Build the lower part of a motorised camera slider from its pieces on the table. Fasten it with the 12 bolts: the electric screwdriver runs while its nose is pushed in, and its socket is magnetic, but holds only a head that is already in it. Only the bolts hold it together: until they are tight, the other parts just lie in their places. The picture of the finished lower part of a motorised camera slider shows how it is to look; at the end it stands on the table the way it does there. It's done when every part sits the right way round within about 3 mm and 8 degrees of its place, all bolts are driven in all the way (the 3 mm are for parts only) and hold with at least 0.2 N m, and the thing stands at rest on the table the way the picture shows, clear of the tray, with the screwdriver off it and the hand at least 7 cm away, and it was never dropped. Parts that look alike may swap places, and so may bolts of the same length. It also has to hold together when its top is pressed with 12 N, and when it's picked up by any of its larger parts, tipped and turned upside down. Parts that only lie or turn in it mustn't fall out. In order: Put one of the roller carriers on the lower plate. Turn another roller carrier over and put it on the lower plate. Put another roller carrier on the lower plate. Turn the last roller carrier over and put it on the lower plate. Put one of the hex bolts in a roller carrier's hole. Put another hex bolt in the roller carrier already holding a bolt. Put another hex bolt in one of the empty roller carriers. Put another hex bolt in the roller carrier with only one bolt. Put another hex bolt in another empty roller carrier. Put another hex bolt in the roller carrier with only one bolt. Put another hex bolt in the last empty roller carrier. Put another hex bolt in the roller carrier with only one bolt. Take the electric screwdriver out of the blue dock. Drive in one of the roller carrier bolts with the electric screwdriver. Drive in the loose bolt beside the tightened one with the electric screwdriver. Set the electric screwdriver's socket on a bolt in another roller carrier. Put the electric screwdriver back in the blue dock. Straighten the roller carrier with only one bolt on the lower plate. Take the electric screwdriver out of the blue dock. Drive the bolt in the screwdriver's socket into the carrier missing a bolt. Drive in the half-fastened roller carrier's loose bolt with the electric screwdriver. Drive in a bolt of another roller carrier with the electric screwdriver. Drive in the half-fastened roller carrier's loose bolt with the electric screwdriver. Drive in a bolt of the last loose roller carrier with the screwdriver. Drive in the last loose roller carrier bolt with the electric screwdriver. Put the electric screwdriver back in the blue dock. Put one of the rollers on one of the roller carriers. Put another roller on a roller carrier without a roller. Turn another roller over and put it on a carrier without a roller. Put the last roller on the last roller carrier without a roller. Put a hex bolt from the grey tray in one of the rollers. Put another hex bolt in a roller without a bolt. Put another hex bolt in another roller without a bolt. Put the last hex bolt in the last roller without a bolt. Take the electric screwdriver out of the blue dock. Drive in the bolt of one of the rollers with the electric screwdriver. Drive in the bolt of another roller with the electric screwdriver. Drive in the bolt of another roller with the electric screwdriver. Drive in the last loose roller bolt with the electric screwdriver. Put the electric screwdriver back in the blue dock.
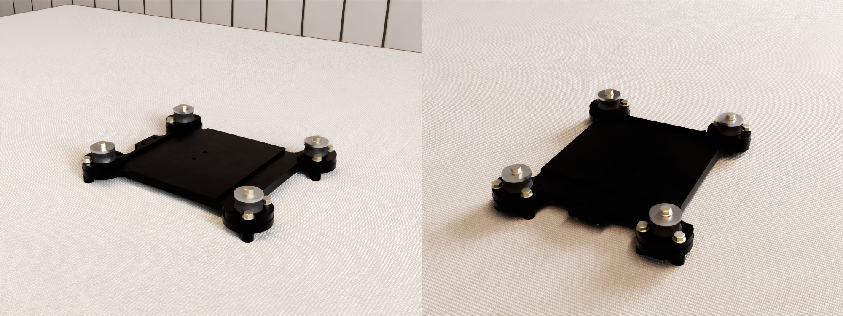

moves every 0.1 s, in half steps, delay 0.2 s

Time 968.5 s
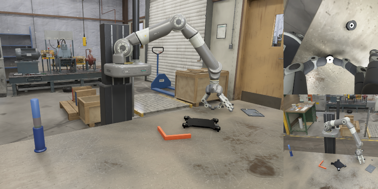C513 R627604602503600498587496451015t500477657i530618663m500516660r470617663e558461607

Ri500496503r500493505
Ri500498501
R500496500r500495503
R500480500i500498501
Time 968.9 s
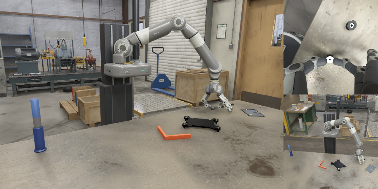C513 R627604602503600498587496451015t500477658i530613666m500516660r470611668e558461607

R499464493i500496502
R492448475i500495503
R484440453m500496499
R480440433501500502500
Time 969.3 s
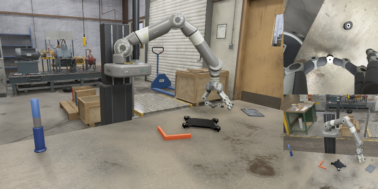C513 R626597599504600498587496451015t500478658i530609668m500516660r470608669e555456606

R475450421
R473462413500498503500
R471474407500498503500
R470486402
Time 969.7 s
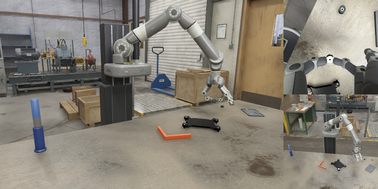C513 R622586585503600499587496451015t500478658i530608669m500516660r470608669e550448599

R469496401503500503500
R471500404
R471504404500498503500
R471512404500498503500
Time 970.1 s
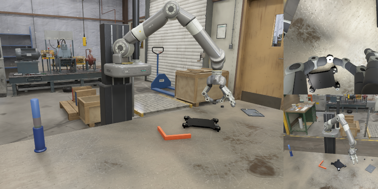C513 R614584561502600500588498452015t500478658i530608669m500516660r470608669e545446584

R471518407
R473524415501500502500
R476524431
R485516455
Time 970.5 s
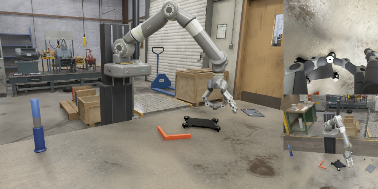C513 R607587540500600501588500453015t500478658i530608669m500516660r470608669e543450572

R492508475
R497502490
hold
hold
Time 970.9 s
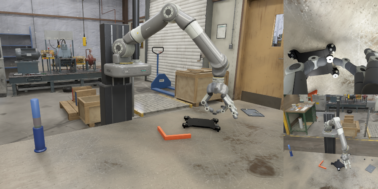C513 R605590534500600501588501453015t500478658i530608669m500516660r470608669e543452568

hold
hold
R500500500500498500500
hold
hold
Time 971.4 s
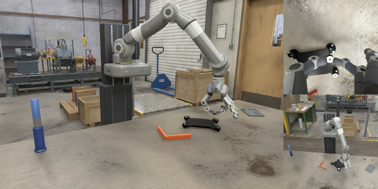C513 R605590534500600500589500454015t500478658i530608669m500516660r470608669e542452568

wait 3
R502506506499502498500
R509516514496504498500
R510524518495504497500
R510530515496504495500
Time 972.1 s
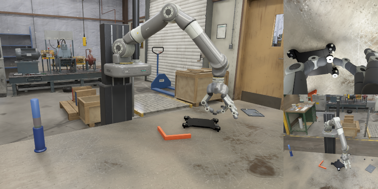C513 R606591534501600500588499453015t500478658i530608669m500516660r470608669e544453569

R505528509
R500520503
R498512501
R498508501
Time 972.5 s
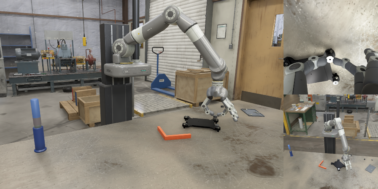C513 R608596537502600497587497451015t500478658i530608669m500516660r470608669e546455570

R500506500
R500504500
hold
R500502500
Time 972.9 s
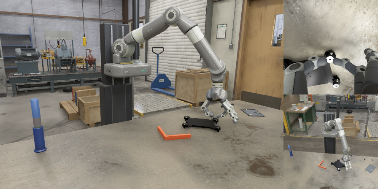C513 R608599537502600497587497451015t500477658i530608669m500516660r470608669e546456570

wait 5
Rt500501499m500498499
Rt500499500m500501500
Rt500498500m500502500
Rt500497500m500503500
Rt500495500m500505500
Rt500497500i500504498m500506500r500504498
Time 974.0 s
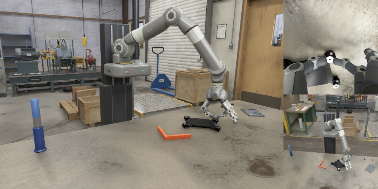C513 R608599537502600497587497451017t500476658i530608669m500517660r470608669e547457570

Rt500501500i500510493m500504500r500510493
Rt500502500i500512491r500512491
Ri500511491r500511491
Ri500508494r500508494
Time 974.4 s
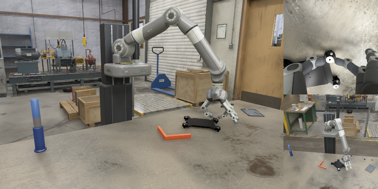C513 R608599537503600497587497451025t500474658i530614666m500522660r470614666e547457570

Ri500505496r500505496
hold
hold
Ri500503497r500503497
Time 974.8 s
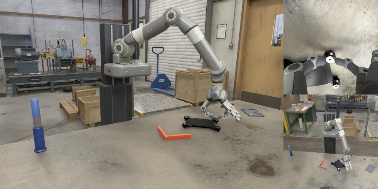C513 R608599537503600497587497451024t500475658i530624657m500522660r470624657e547457570

hold
hold
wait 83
R499490498
R499476498
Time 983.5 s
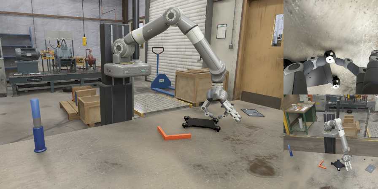C513 R608599537503600497587497451024t500475658i530622659m500522660r470622659e547457570

R506464513
R514458532
R528462555
R537470571t500499500m500502500
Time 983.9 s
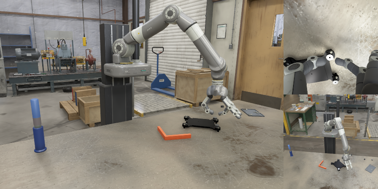C513 R609593539503600497587496451024t500475658i530622659m500522660r470622659e545454571

R540480581t500498500
R544484583
R543488582
R541494583
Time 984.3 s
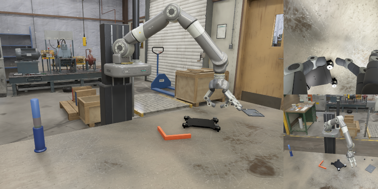C513 R617587555503600497587496451026t500474658i530623659m500524660r470622659e547450581

R540498584
R541498583502500499500
R541498583
R541500583
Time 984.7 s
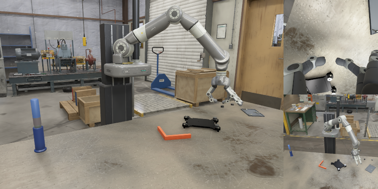C513 R626586574502600497587497451027t500473658i530623659m500524660r470622659e551451591

R544504583
R541510583
R540516581
R540524579
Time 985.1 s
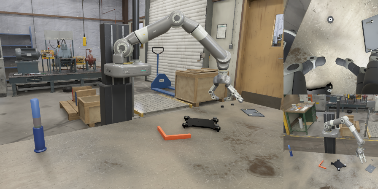C513 R636586592503600498587497451027t500473658i530623659m500524660r470622659e555456601

R538526573500500497500
R530526564
R520518546
R513510525
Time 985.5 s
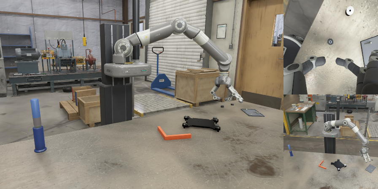C513 R645592611503600498587496451027t500473658i530623659m500524660r470622659e561468613

R506504510
hold
R500500500
hold
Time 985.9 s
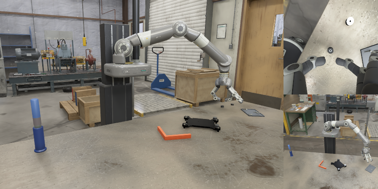C513 R647594615504600498587496451027t500473658i530623659m500524660r470622659e562471615

hold
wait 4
R501508504
R504520507
R506528508
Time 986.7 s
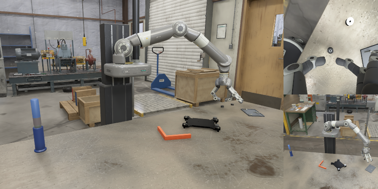C513 R648594615504600498587496451027t500473658i530623659m500524660r470622659e562471614

R508530509
R504528507
R504522505
R501518502
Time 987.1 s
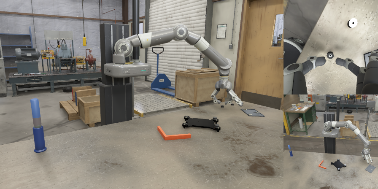C513 R649601617503600498587496451027t500473658i530623659m500524660r470622659e564477616

R500512500
R499508498
hold
hold
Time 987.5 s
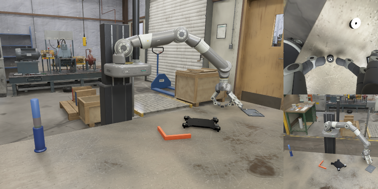C513 R649604617504600498587496451027t500473658i530623659m500524660r470622659e564480616

hold
Rt500506500i500502498m500493500r500502498
Rm500489500
Rm500495500
Rt500504500m500494500r500503497
